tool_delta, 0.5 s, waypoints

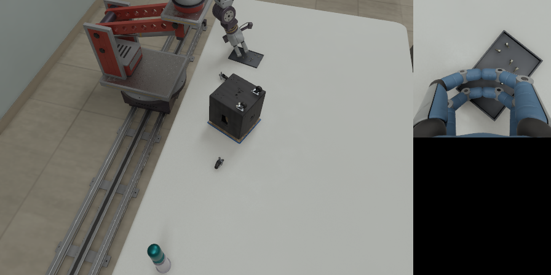R 172 990 1135, 40 91 10, 24 -1 -97, 0, tips 18 -7 130, 18 5 129, -18 6 130, -18 -6 130. Base. Camera 1001, 0 84 54, 100 0 0

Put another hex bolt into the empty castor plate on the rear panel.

R500500500500500500510t500494501i500507501m500507501r500493501 B500500500
